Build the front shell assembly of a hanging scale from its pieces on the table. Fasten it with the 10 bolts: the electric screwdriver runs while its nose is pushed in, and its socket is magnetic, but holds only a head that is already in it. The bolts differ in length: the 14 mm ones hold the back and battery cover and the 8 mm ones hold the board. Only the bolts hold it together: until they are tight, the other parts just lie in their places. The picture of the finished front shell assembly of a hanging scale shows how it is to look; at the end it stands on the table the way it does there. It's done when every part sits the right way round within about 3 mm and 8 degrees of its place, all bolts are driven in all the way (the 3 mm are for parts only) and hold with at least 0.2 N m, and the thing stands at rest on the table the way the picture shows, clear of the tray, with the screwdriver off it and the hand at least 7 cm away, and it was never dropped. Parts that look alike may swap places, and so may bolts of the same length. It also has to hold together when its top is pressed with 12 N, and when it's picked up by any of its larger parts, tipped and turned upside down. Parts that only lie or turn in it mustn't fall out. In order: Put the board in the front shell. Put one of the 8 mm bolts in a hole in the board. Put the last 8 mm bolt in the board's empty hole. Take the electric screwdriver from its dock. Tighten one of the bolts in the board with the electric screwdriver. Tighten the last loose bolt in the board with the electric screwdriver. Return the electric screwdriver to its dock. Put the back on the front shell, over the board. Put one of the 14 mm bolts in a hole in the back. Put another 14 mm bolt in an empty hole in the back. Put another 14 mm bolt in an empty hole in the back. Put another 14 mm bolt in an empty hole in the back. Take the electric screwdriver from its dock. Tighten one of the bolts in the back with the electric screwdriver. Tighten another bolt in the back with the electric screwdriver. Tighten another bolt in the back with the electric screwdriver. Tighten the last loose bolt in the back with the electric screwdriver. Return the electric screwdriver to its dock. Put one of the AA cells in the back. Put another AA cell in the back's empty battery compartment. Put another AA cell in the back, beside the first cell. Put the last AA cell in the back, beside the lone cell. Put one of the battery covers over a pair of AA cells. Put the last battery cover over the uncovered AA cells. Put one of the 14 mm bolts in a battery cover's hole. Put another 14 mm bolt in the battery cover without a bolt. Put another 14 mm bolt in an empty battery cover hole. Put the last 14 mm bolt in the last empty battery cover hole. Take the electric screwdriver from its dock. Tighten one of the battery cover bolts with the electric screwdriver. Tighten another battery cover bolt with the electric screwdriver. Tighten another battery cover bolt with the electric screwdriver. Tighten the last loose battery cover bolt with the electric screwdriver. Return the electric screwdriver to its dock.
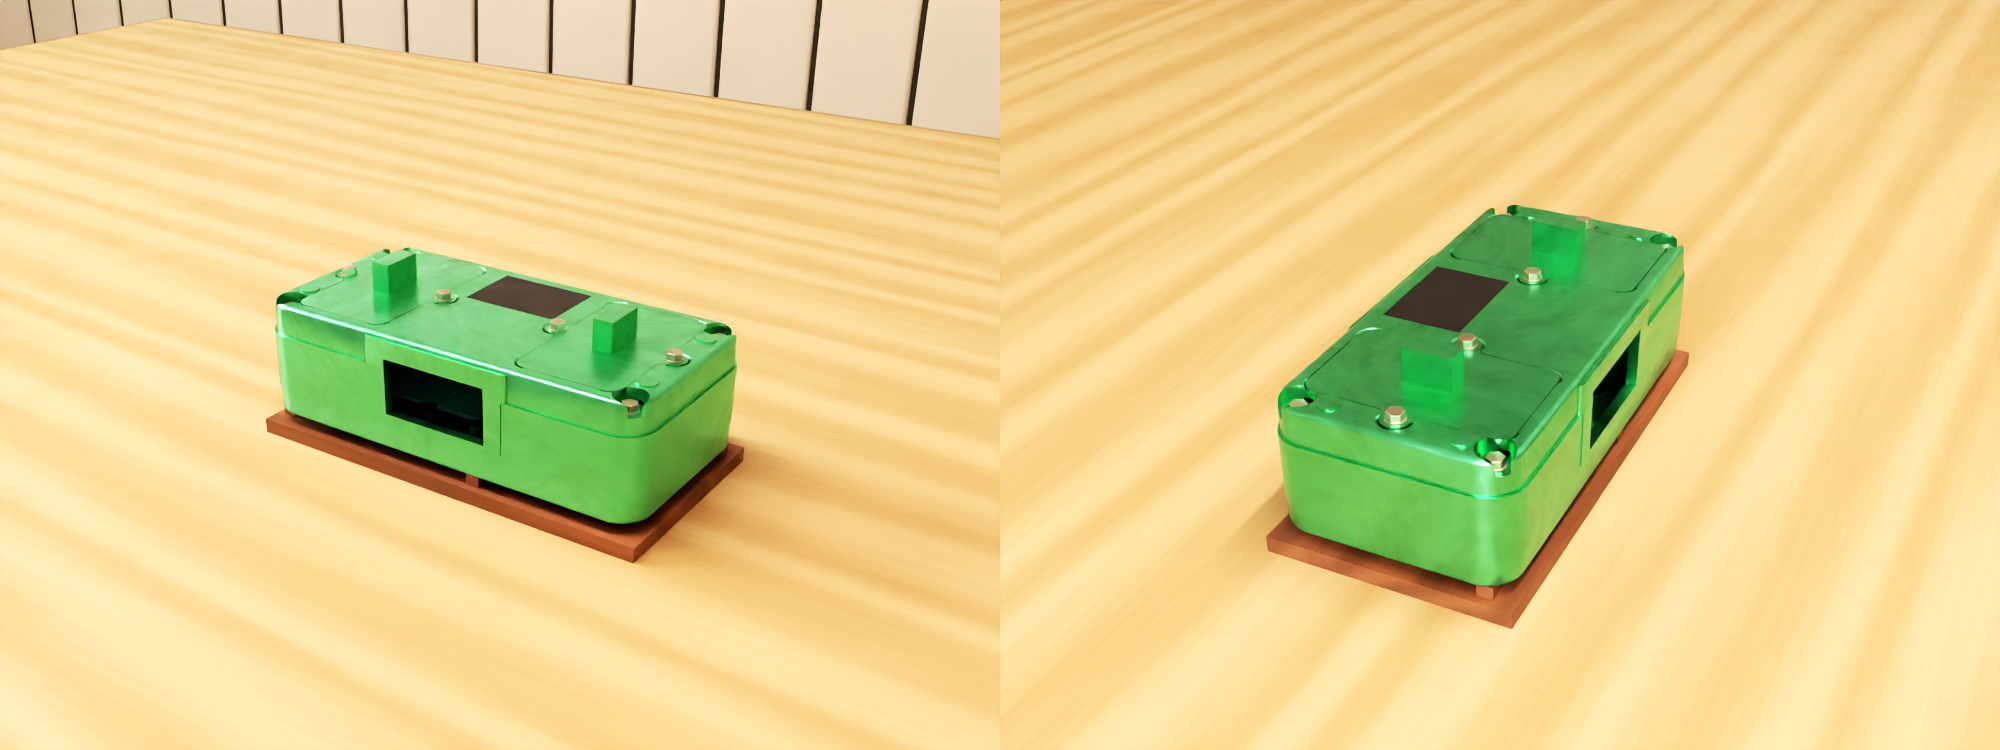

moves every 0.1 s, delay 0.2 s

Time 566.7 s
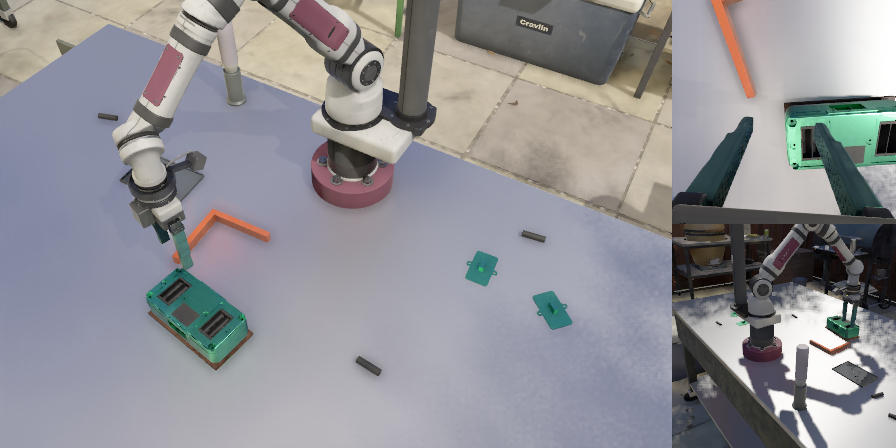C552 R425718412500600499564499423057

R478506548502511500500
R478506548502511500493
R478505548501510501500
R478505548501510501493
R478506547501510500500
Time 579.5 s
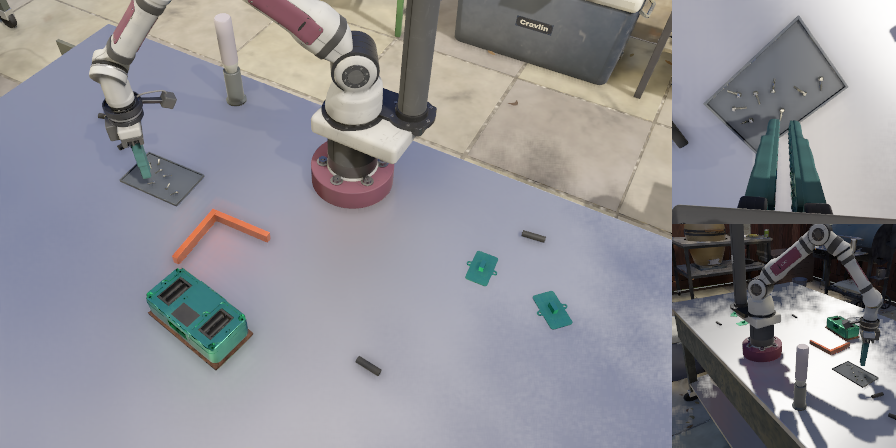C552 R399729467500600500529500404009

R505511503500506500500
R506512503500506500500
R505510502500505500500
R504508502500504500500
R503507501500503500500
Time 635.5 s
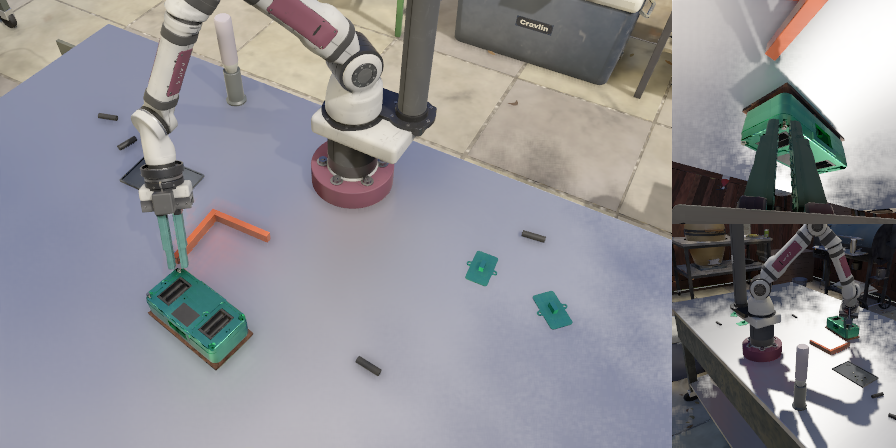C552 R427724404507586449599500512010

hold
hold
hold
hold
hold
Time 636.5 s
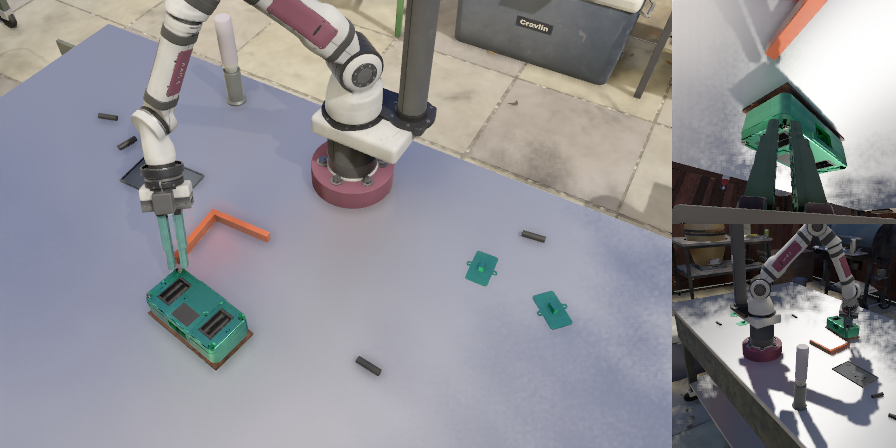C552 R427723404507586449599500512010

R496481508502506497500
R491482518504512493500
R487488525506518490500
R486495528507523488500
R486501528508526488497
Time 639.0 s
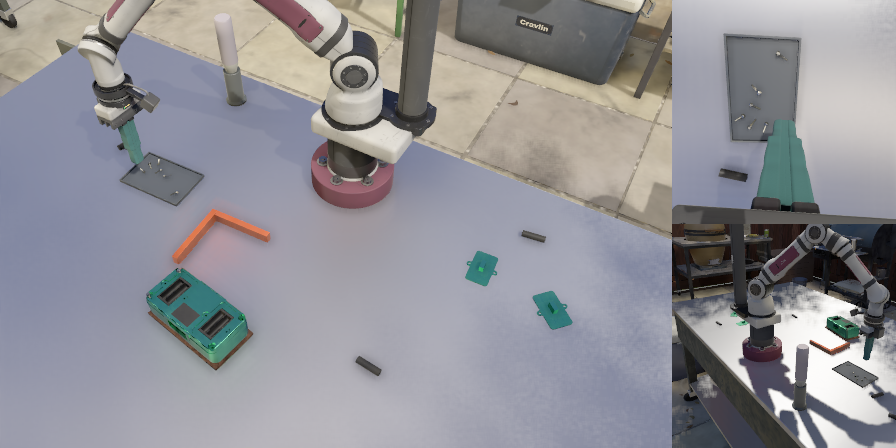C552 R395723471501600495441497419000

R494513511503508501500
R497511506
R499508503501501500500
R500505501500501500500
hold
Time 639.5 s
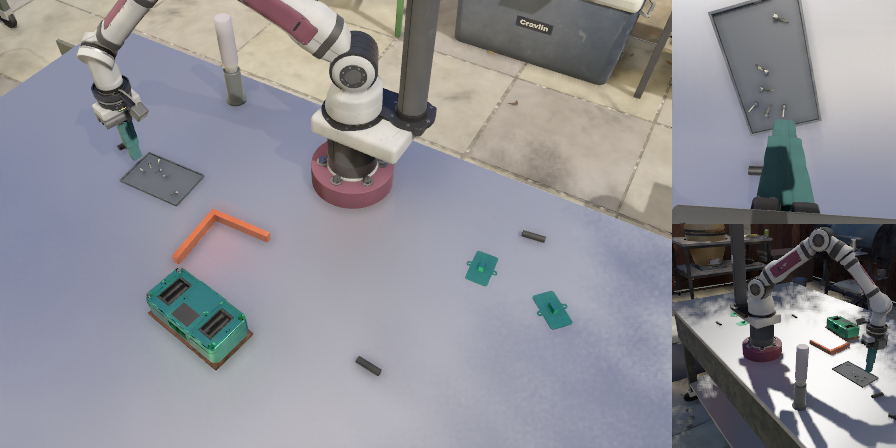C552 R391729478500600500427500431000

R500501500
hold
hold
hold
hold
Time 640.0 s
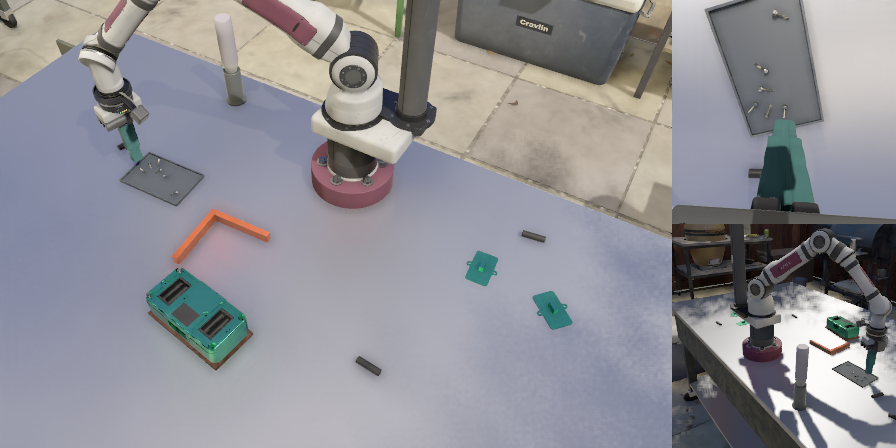C552 R391730478500600500427500432000

hold
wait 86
R500501500
R500505500
R500509500
R499510500
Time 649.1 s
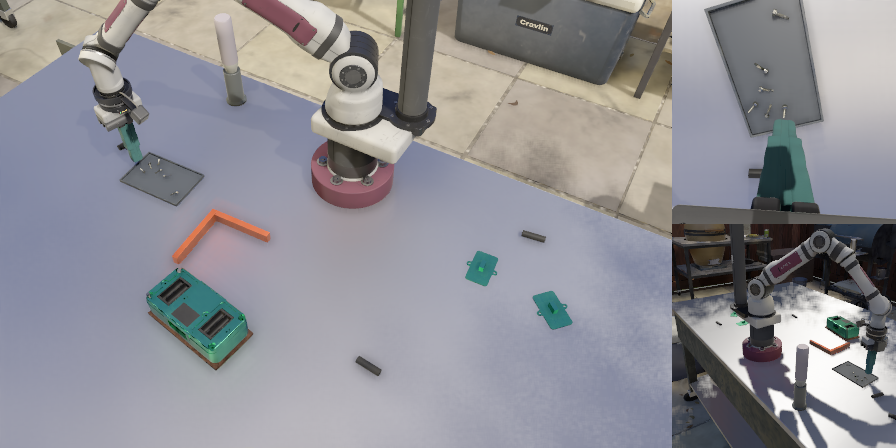C552 R391731478500600500427500432000

R499509500
R500507501
R500505501
R500504500
R501504499
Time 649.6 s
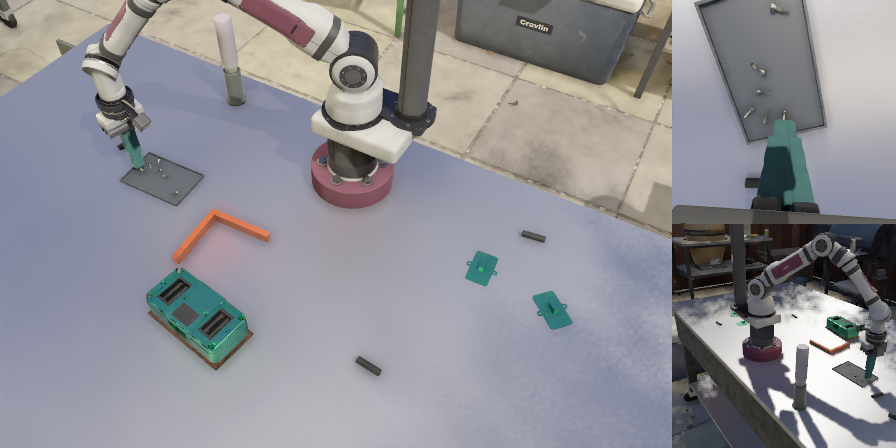C552 R391735478500600500427500432000

R501503499
R502502498
R503501497
R504500496
R504500496
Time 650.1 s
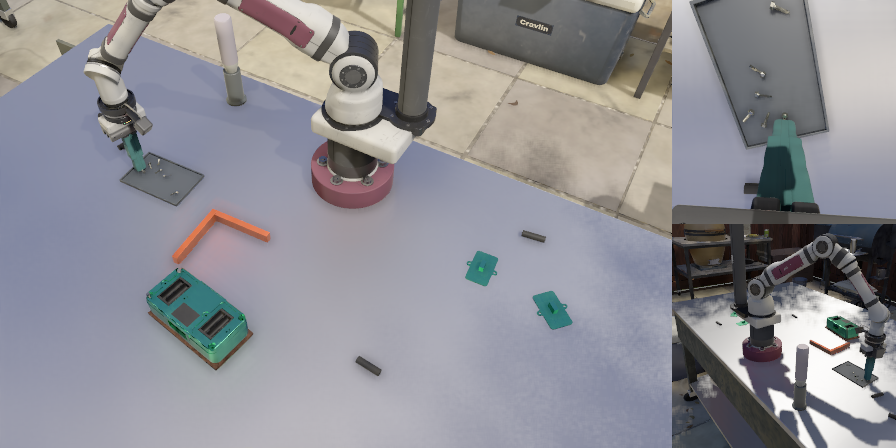C552 R392737477500600500427500432000

R504500496
R504500495
R504500495
R504500496
R503500496
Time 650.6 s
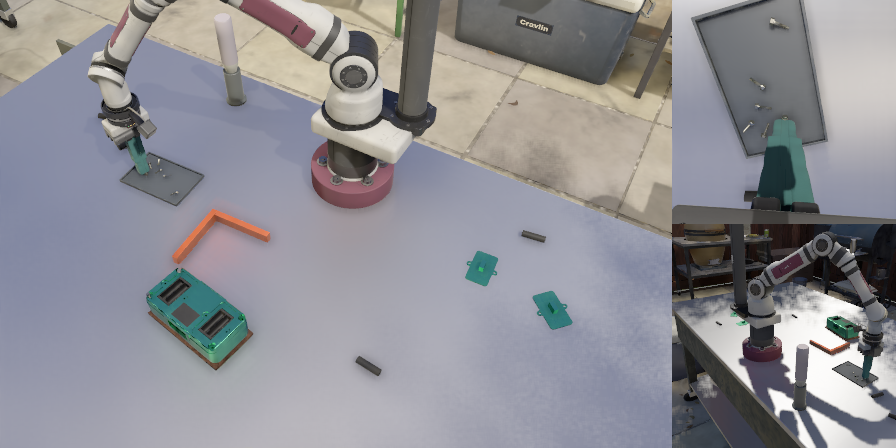C552 R394737475500600500427500432000

R504500495
R504500495
R504500496
R503498497
R502495498
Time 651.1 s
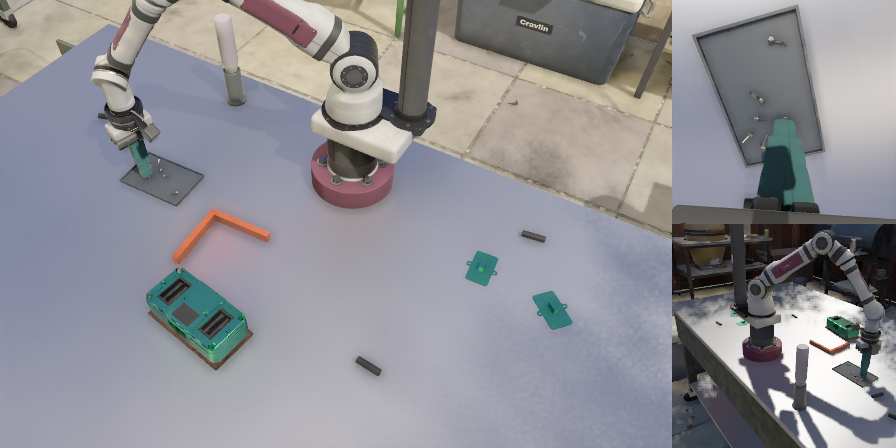C552 R396737473500600500427500432000

R501492499
R499490500
R499489501
R499489502
R499491501
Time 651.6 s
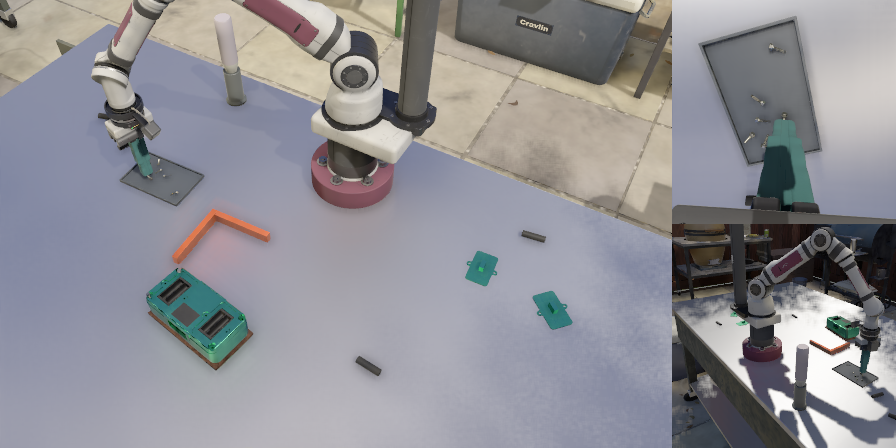C552 R397733472500600500427500432000

R499495500
hold
hold
hold
hold
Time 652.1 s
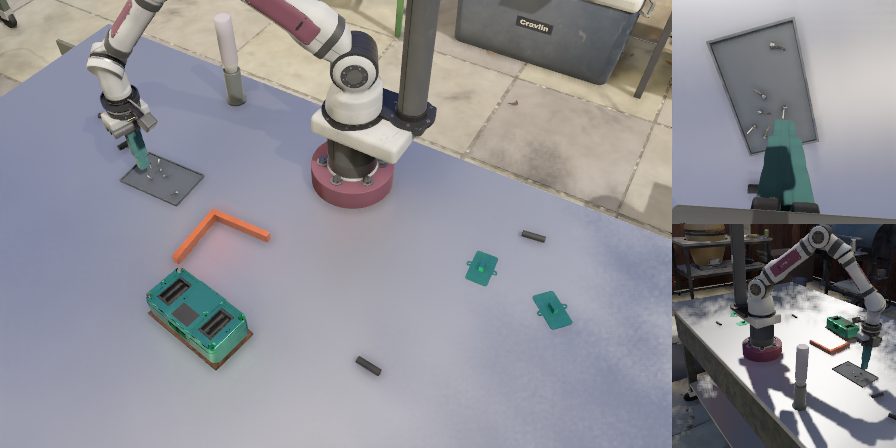C552 R396730472500600500427500432000

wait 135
R501498500500500500510
R501495500
R501496499
R502501498
R502503498
hold
hold
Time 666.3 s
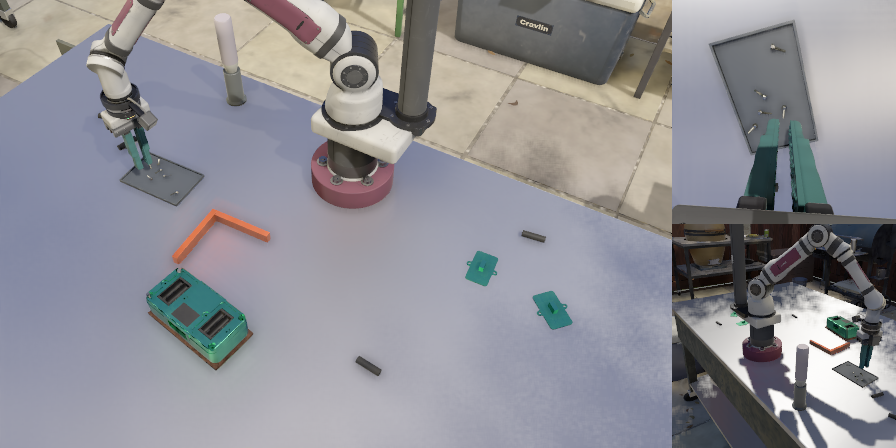C552 R397729472500600500427500432010

R500500500
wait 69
R501501499
R502505498
R503508497
R504511496
R504512496
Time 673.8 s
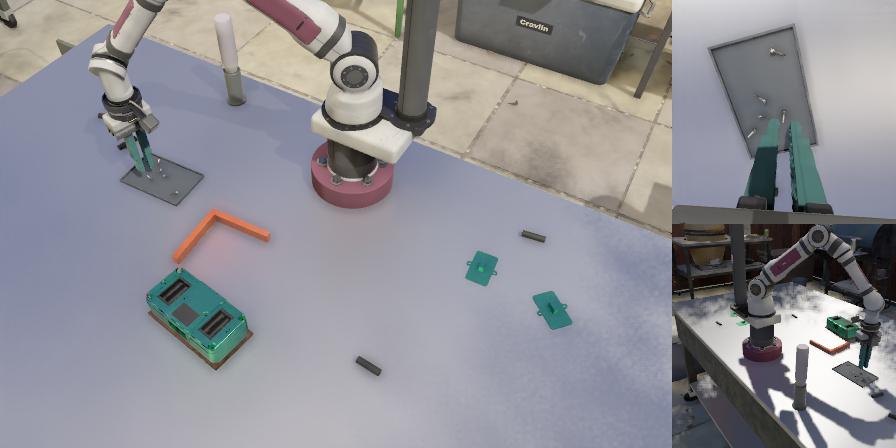C552 R398731471500600500427500432010

R504510496
R503508497
R501506498
R500505499
R500504499
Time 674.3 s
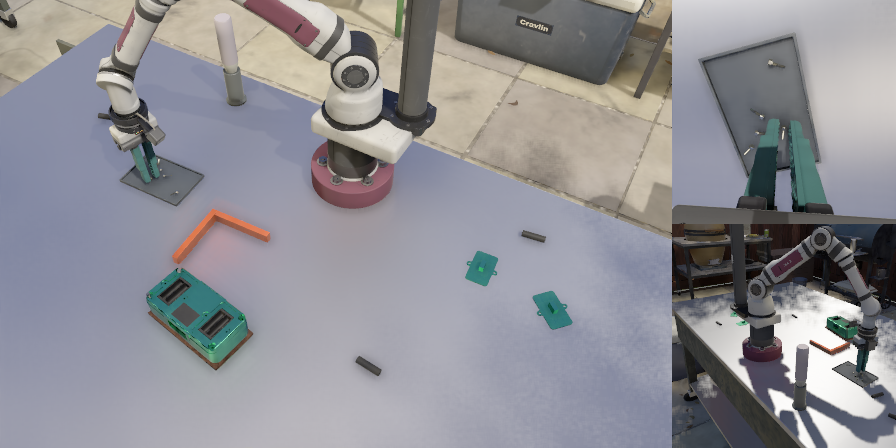C552 R400736469500600500427500432010

hold
R500502500
R500502501
R500502500
R500502500
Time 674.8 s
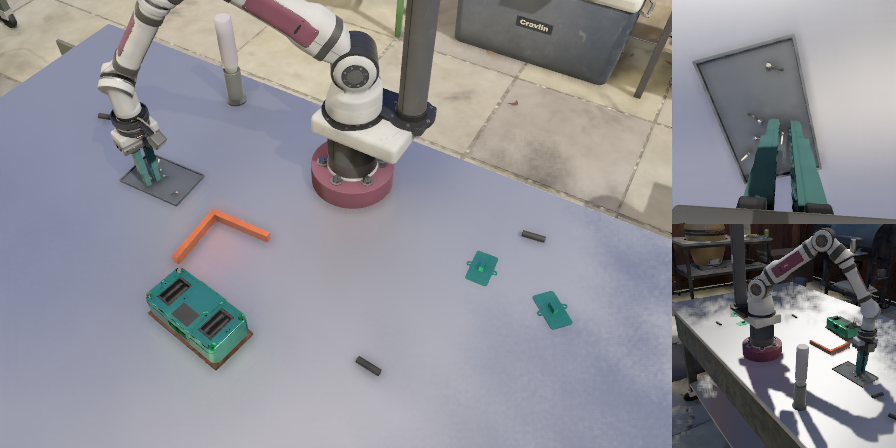C552 R399738469500600500427500432010

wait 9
R500501500500500500497
hold
R500501500500500500497
R500501500500500500497
R500501500500500500497
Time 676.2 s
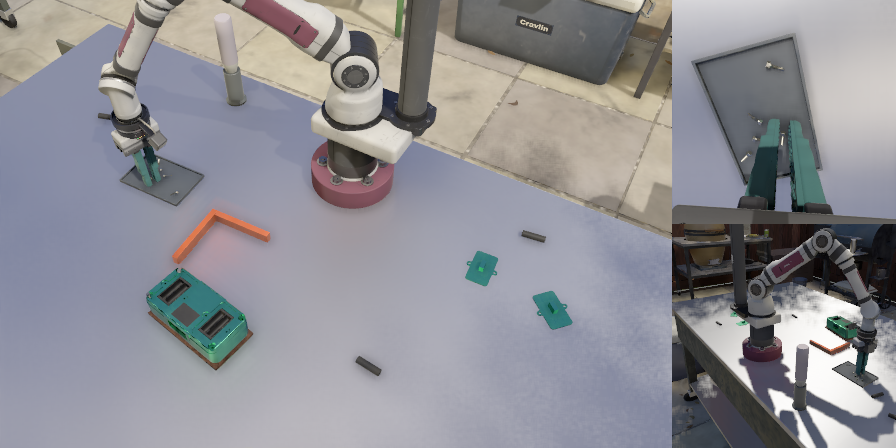C552 R399738469500600500427500432007

hold
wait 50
R500499500
R501495500
R501489499501499500500
R500483499501498500500
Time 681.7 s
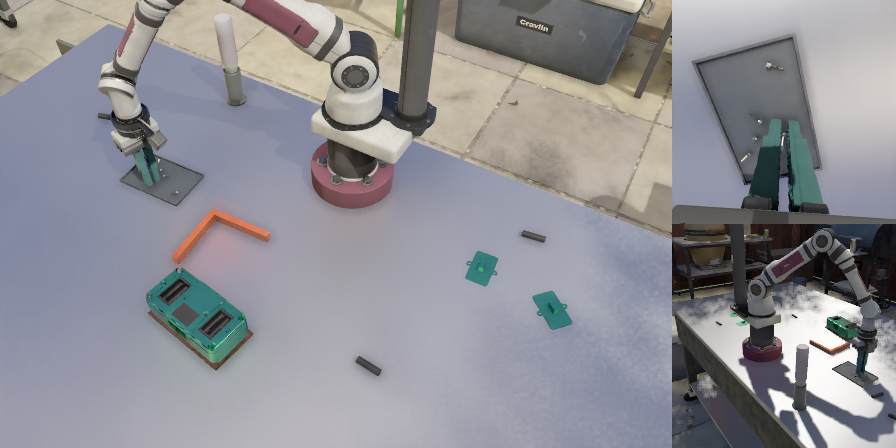C552 R400737469500600500427500432006

R501477496503492499500
R504473492507484499500
R506475487509478499500
R507480484510475498500
R508485481510473497500
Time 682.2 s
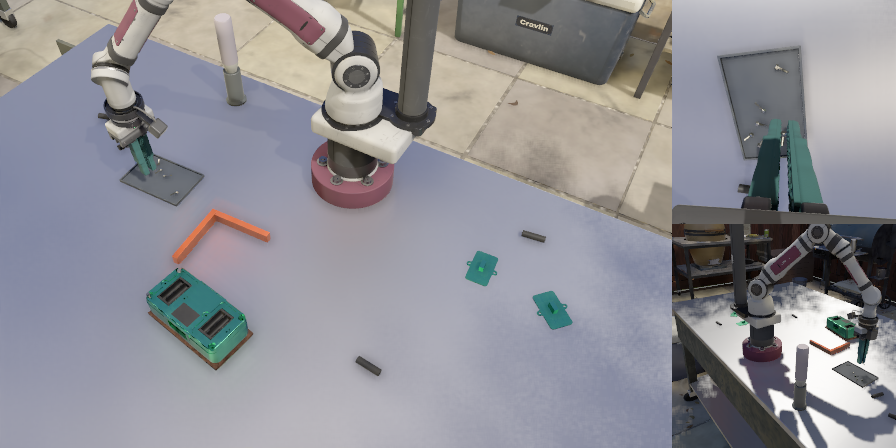C552 R401725466499600509443507418006

R510488478509473496500
R511490476509473495500
R510492476508473495500
R510494475507473495500
R511494474507473495500
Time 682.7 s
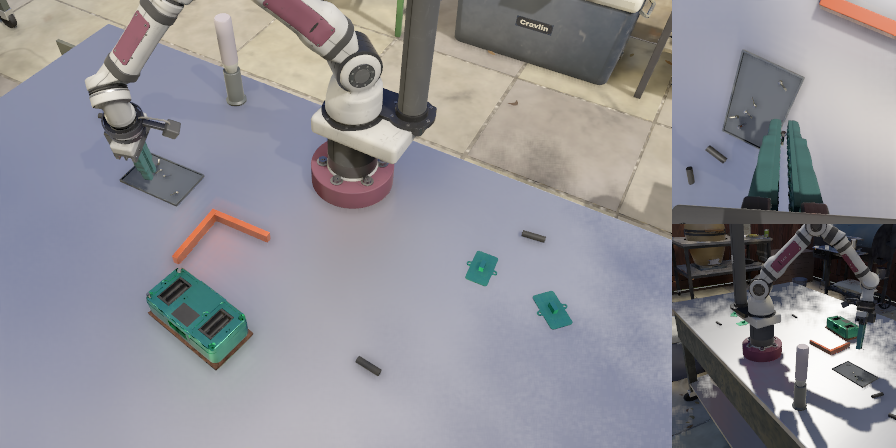C552 R406718454497597526491526404006

R512495473507473495500
R512496473507473495500
R512496473507473495500
R512496473507473494500
R512497472507473494500
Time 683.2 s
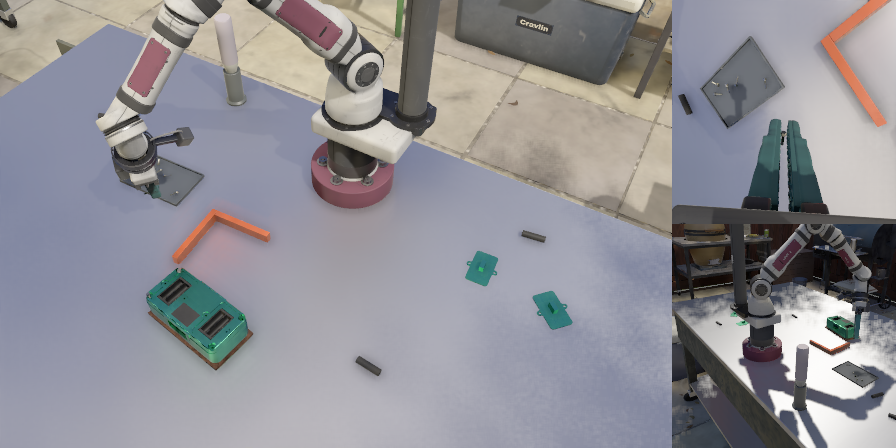C552 R413716439489593536542537417006

R512498472507473495500
R512498472507473496500
R513498472507473496500
R512498473507473497500
R512498473507473498500
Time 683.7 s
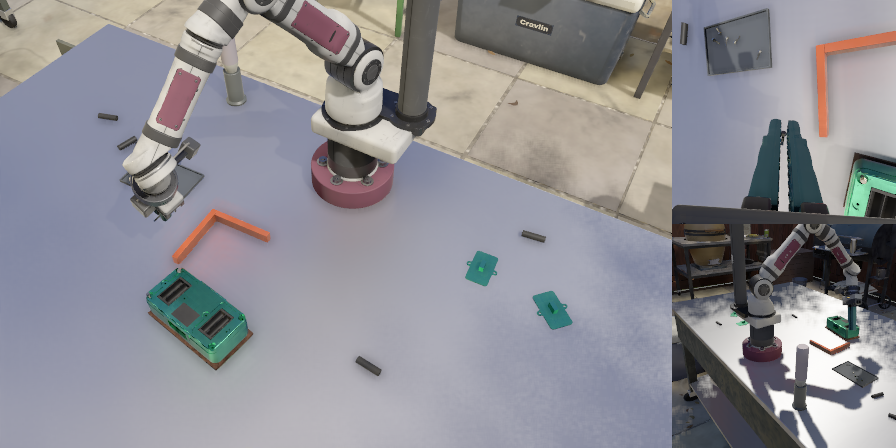C552 R420714424476588541579542455006

R512497473507473499500
R512497473508473500500
R512498473509473501500
R512498473509473502500
R511498474509474503500
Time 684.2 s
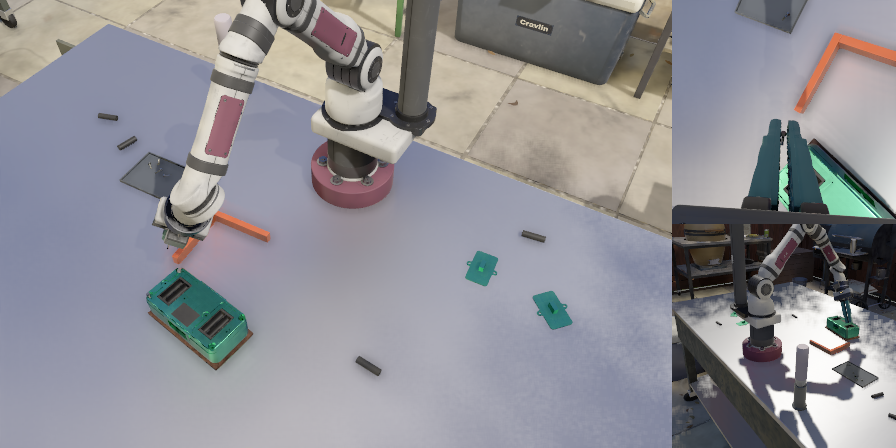C552 R426713409456582537589544507006

R510498475509475505500
R510499475509474507500
R510499476510474508500
R510498477510475509500
R510498478510476510500
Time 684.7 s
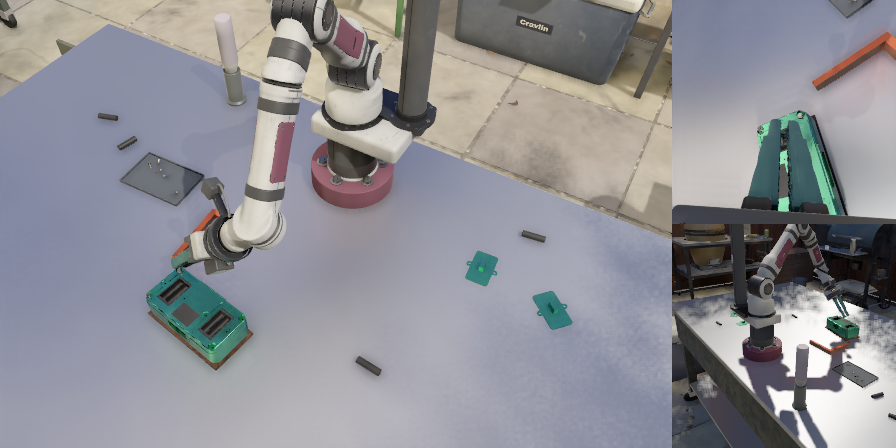C552 R432712395433570524568547556006

R509498478511477511500
R509498479512478512500
R509499479512478513500
R509499479512478514500
R509499479513479514500
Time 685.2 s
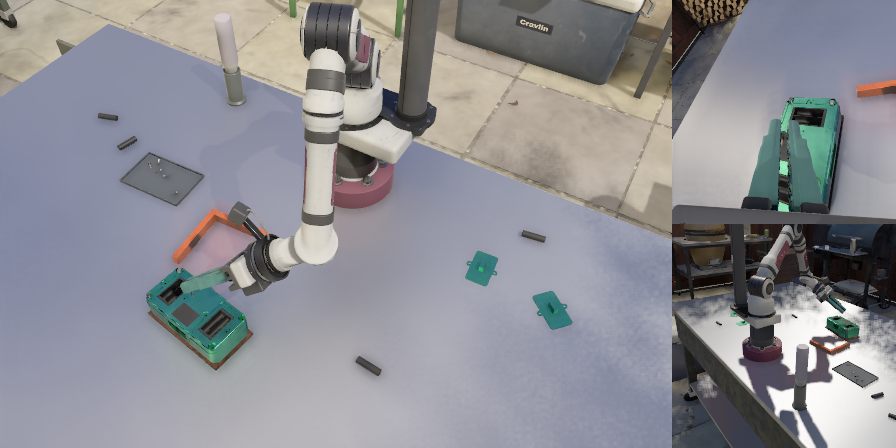C552 R437711383413550504527541587006

R509500480514480515500
R509501480515481516500
R509502479515482517500
R509505479514485515500
R509510481512489513500
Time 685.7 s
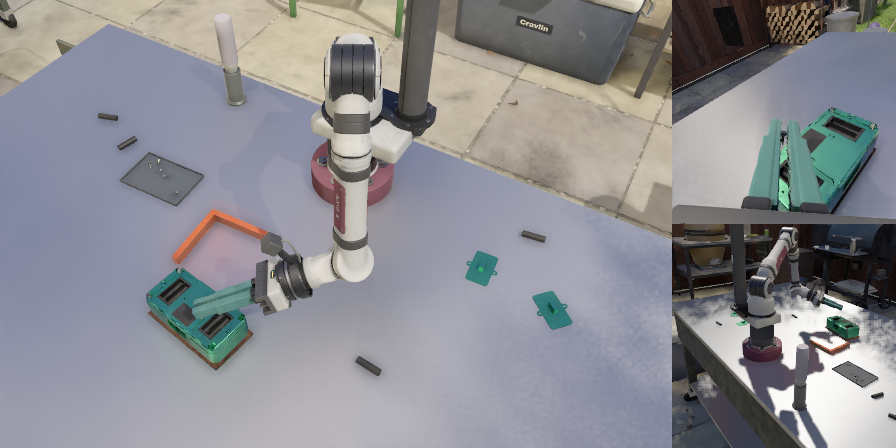C552 R442711372405525480484517597006

R507513486508492509500
R503515493504495505500
R501515497
R501512499
R500507500
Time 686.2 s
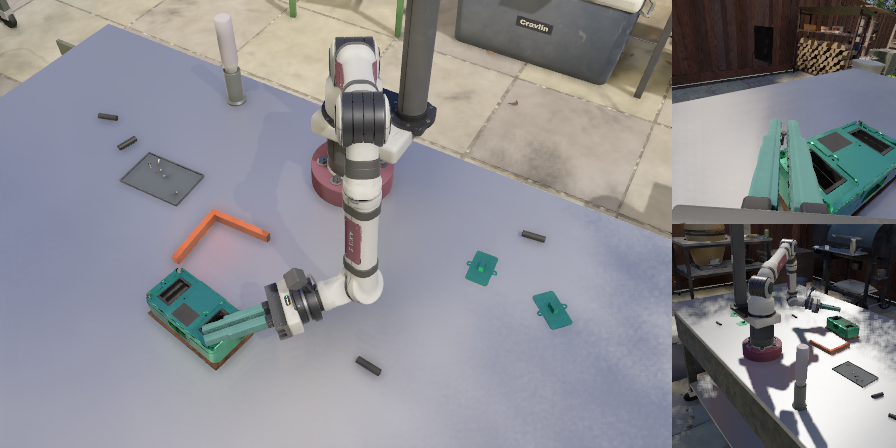C552 R445717366405514471470500596006

R500503500
hold
hold
hold
hold
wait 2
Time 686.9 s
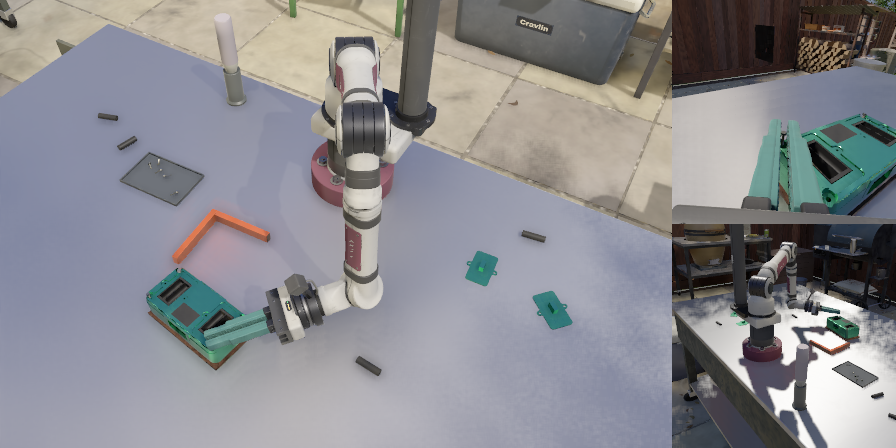C552 R445719366406514470470501595006

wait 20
R500501501
R500503501
R500503501
R500503500
R500503500
hold
hold
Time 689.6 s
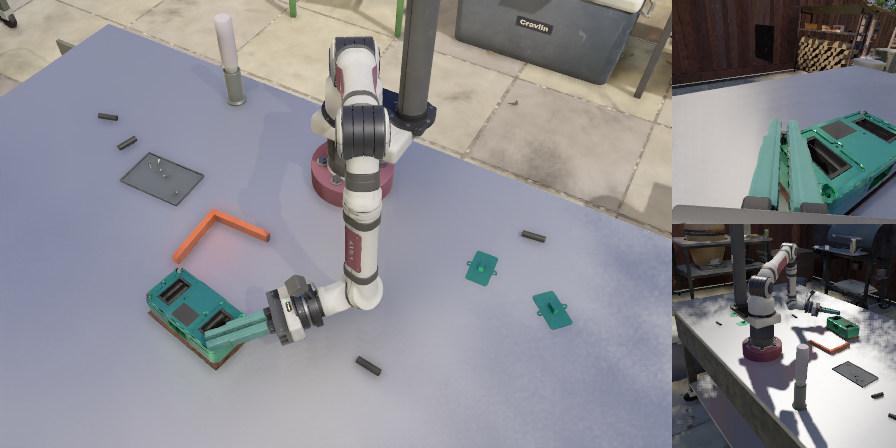C552 R445721366406514471470501595006

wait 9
R500501500
hold
R500502500
R500503500
hold
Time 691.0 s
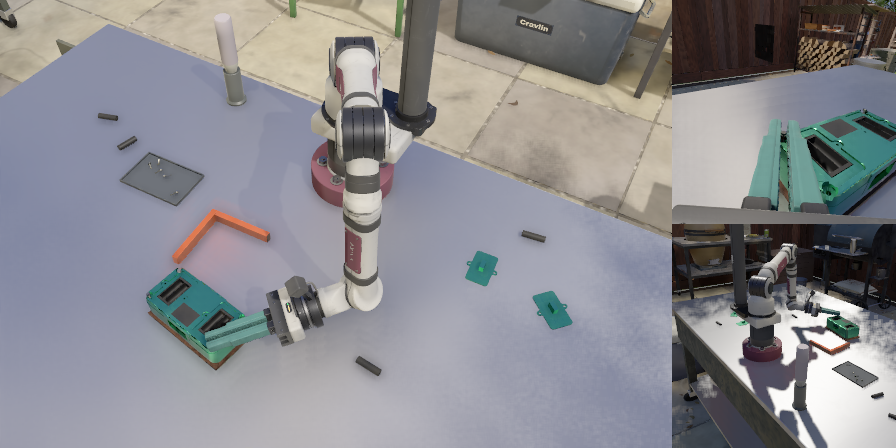C552 R445722366406514471470501595006

R501501500
hold
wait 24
R500500500501500500504
hold
R499500500500500500500
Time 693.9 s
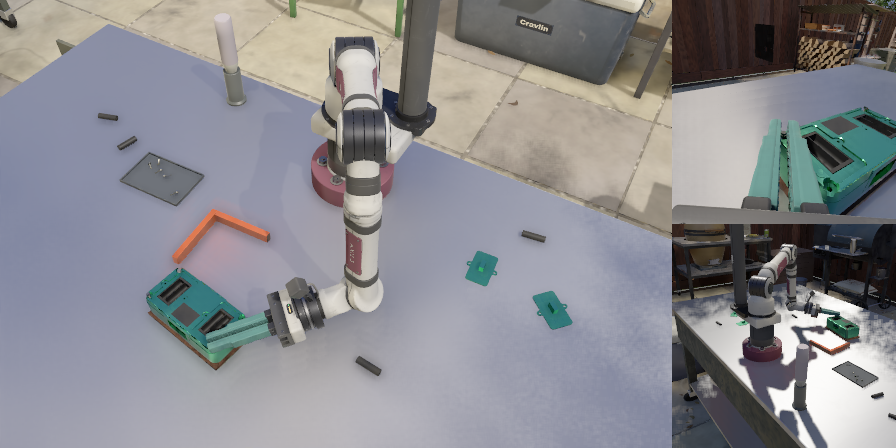C552 R446722366406515471470501595006

hold
R500500500
hold
hold
hold
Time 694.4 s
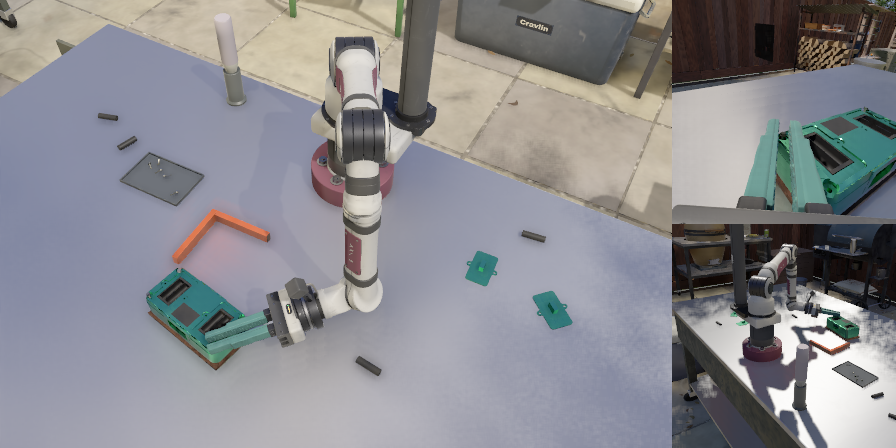C552 R445722366406515471470500595010

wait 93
R500497500
R500493500
R500487501499501499500
R499482504497503498500
R495482511493507494500
R492485517489511489500
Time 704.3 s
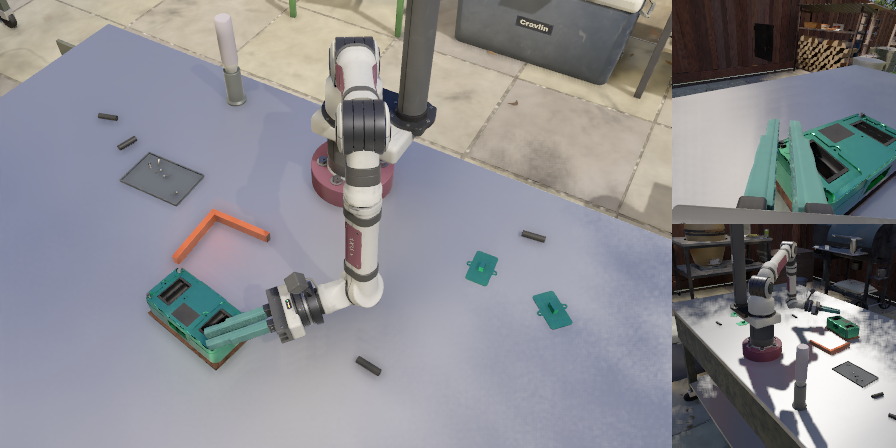C552 R445717367405516472472503596010

R491490520486516486500
R491495520485519486500
R492498519484520486500
R492499519484521486500
R492499519485522487500
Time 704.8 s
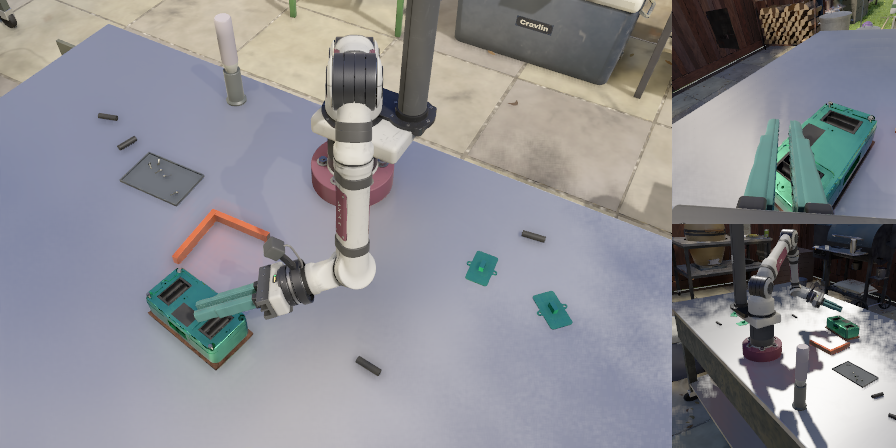C552 R441712377406534493504531595010

R491500520486523489500
R491501521487523490500
R491501521487523490500
R491501521487524491500
R491501522487525492500
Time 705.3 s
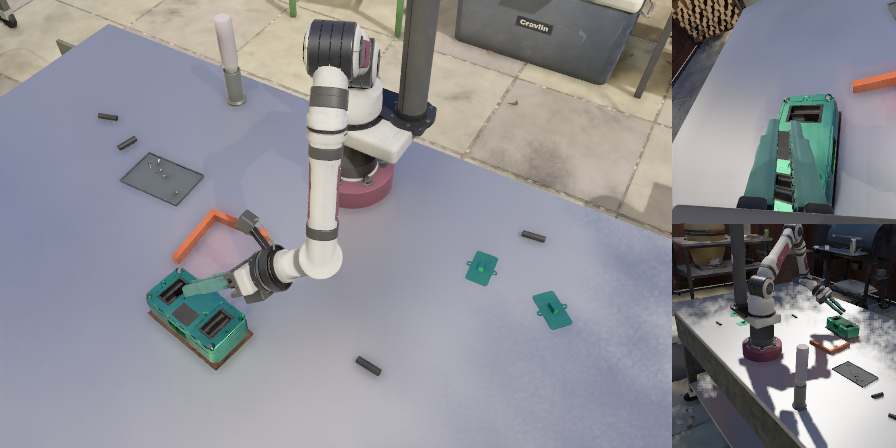C552 R436713388419555518549548573010

R490502523488525493500
R490502525488525494500
R489502526489525495500
R489502527489526495500
R488502528489526496500
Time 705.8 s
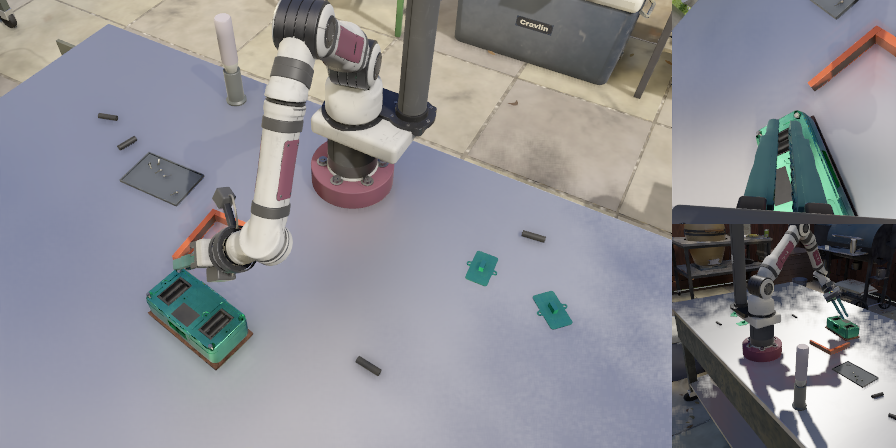C552 R430714401440571537580552529010

R487503529489526497500
R487503530489526498500
R487502531490526499500
R487502532490527499500
R487502533490527500500
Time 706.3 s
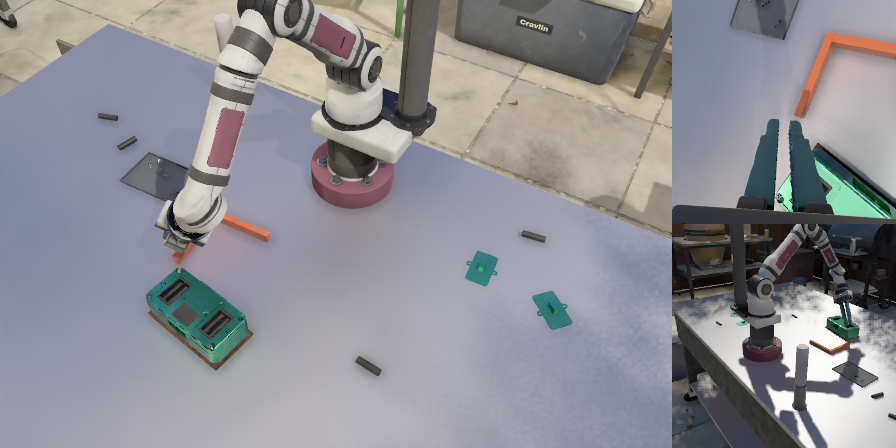C552 R423715417465583544584548476010

R487502534489526500500
R486502534489526499500
R485502533489526499500
R485503533490526499500
R486503532490526499500
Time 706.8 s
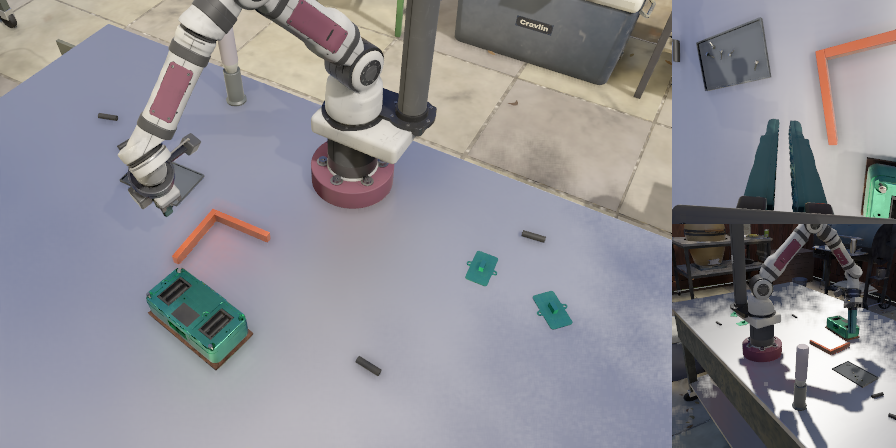C552 R416716435488592536561536429010

R487503531489526498500
R487502529488526497500
R488502528488525497500
R488503527489525496500
R489503526489525494500
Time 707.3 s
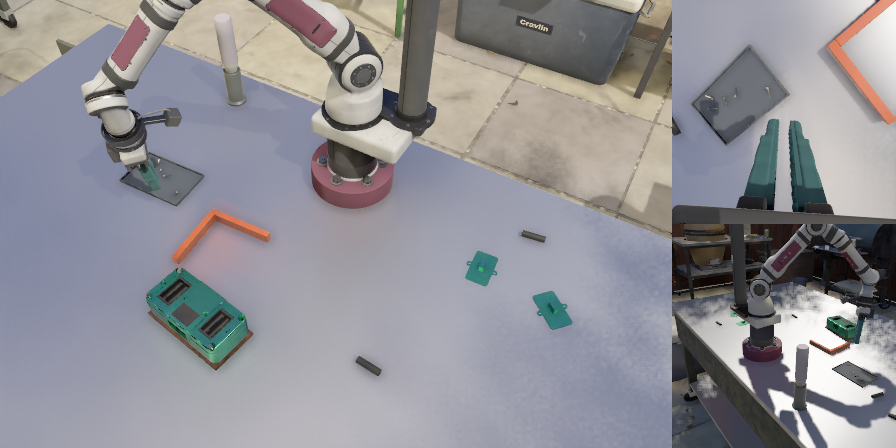C552 R408718452506598516520515403010

R490502524488524494500
R490502523488524493500
R491503523488524492500
R491504522488524491500
R491504520488523489500
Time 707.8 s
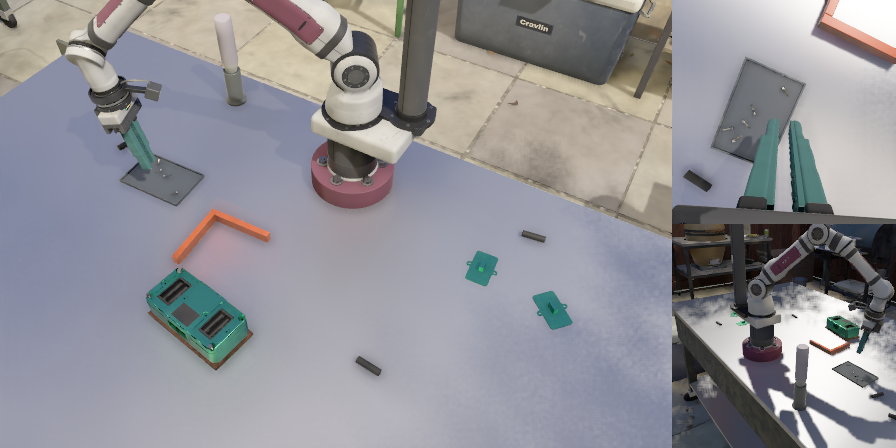C552 R403719465521597487474493404010

R492503519488523488500
R492503518489523488500
R492504519489522487500
R492505519489521485500
R492505518490521484500
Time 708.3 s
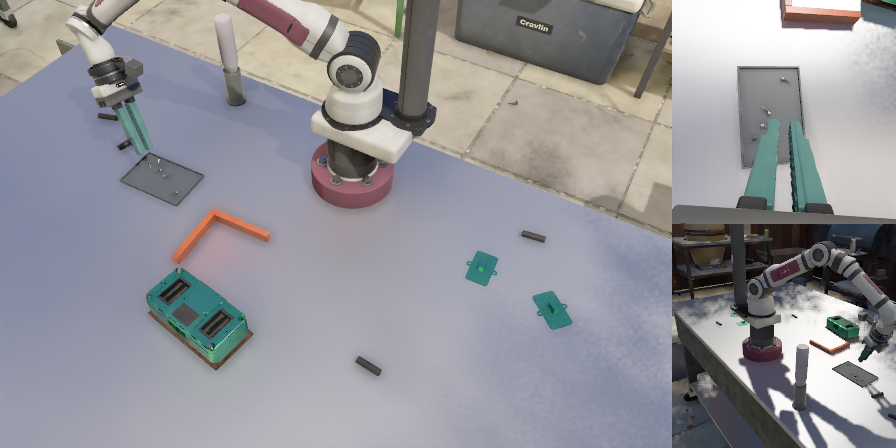C552 R398721475530584455433485427010

R493506518491519485500
R494508517492516486500
R494509514495512489500
R495509511497508493500
R496509508498504496500
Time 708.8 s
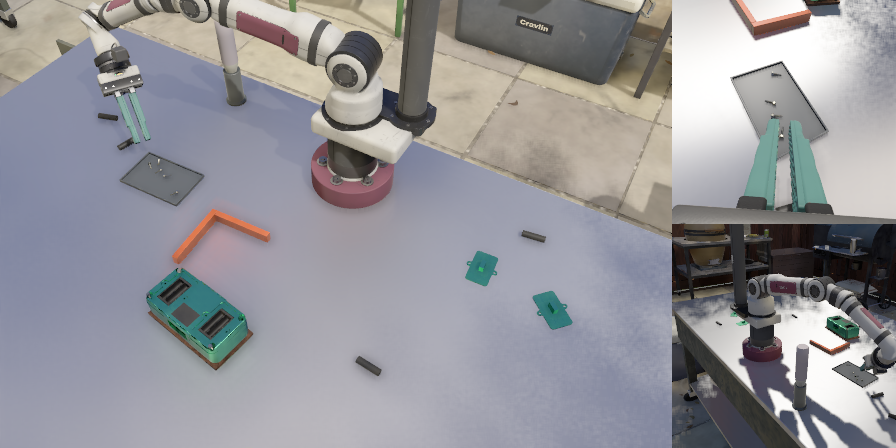C552 R394724485532567433411497454010

R498508505499502498500
R499507503500501499500
R499505502
R499503501500501500500
hold
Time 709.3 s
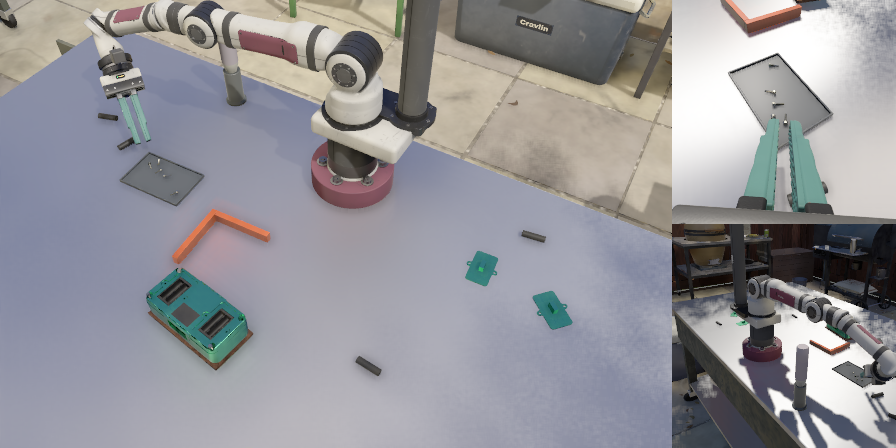C552 R394728487532564431409500458010

R500500500500500500500
hold
hold
hold
hold
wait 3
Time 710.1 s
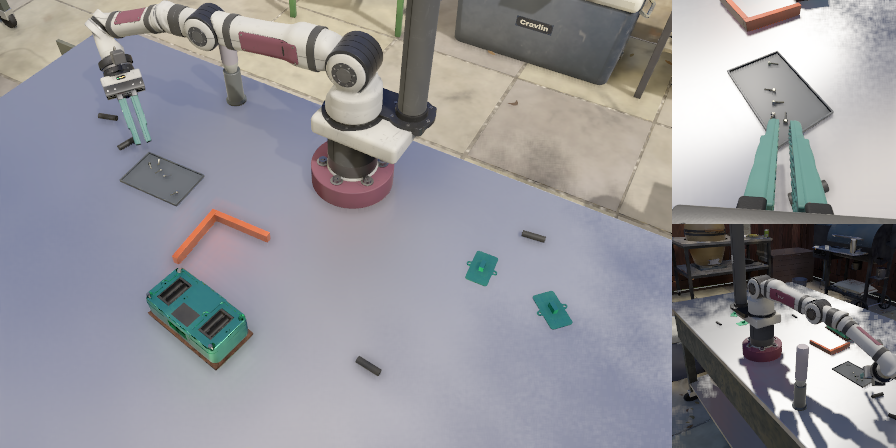C552 R393728488532564430409500458010

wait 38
R501502497
R502505494
R503508491
R503509490500499500500
R503509490
R503509490
R503508492
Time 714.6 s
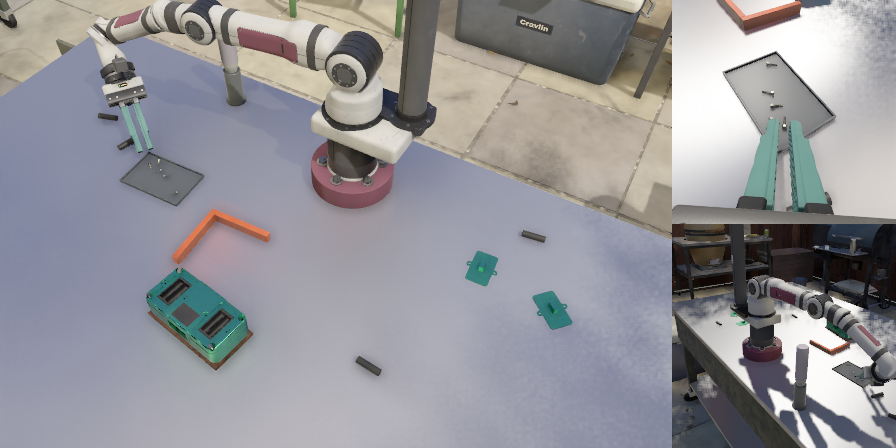C552 R395732483533564430409500458010

R502507496
R501505498
R500503499
R500503500
hold
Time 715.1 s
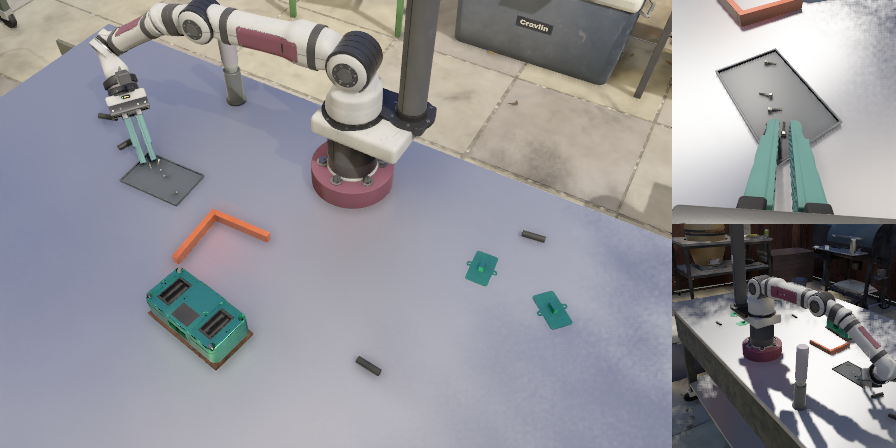C552 R396735480533564430409500457010

R500502501
R499502501
hold
R500501499
hold
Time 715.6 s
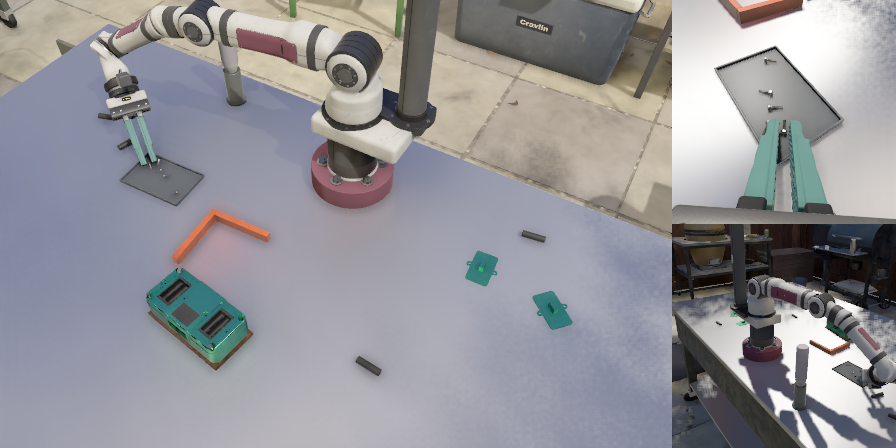C552 R396736481533564431409500457010

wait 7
R500501500500500500497
hold
R501501500500500500497
hold
R500501500501500500497
